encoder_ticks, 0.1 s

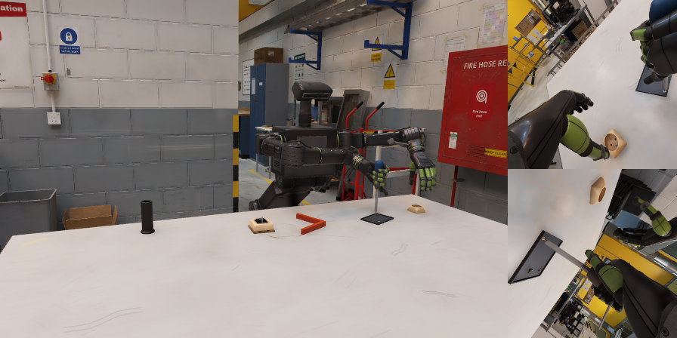R joints 90 5 -95 108 16 -90 7, 519 71 138, 86 -44 -26, 41 90 -16, 0, tips 66 96 79, 21 37 82, 6 29 70, -11 27 66, -27 39 74. L joints 100 67 -89 111 78 -66 32, 501 276 120, 0 1 -100, -97 26 0, 85, tips 15 3 125, 21 -97 125, 4 -97 125, -12 -98 122, -28 -97 106. Torso joints 251. Base. Camera 1661 -869 468, -92 34 -19, 34 94 1
3068,2103,969,3275,2227,1021,2125,0,66,96,79,21,37,82,6,29,70,-11,27,66,-27,39,74,3185,2810,1034,3308,2936,1300,2412,85,15,3,125,21,-97,125,4,-97,125,-12,-98,122,-28,-97,106,251,0,0,2048

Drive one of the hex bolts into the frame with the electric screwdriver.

3063,2099,969,3269,2226,1024,2127,0,65,96,80,21,36,77,6,31,65,-11,28,60,-27,40,72,3185,2810,1034,3308,2936,1300,2412,86,15,3,125,21,-97,125,4,-97,125,-12,-98,122,-28,-98,106,251,0,0,2048
